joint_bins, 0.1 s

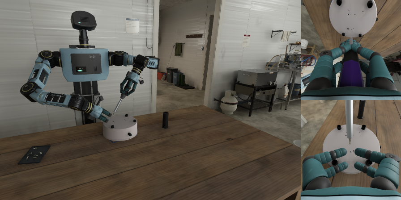R joints 49 23 -64 80 -79 60 -157, 464 68 896, -16 80 -57, 98 19 0, 15, tips 19 -16 109, 19 15 109, -19 15 109, -19 -15 109. L joints 69 70 -65 118 -75 70 58, 440 171 1034, 11 -55 -83, 97 23 -3, 0, tips 19 7 128, 19 -7 128, -19 -9 129, -19 10 130. Torso joints 719. Base. Camera 1443 -146 1320, -86 42 -30, 43 90 2

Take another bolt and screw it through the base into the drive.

129 133 128 133 127 130 132 35 128 128 128 128 128 128 128 128 128 128 128 128 132 125 127 128 124 134 145 0 128 128 128 128 128 128 128 128 128 128 128 128 128 128 128 128
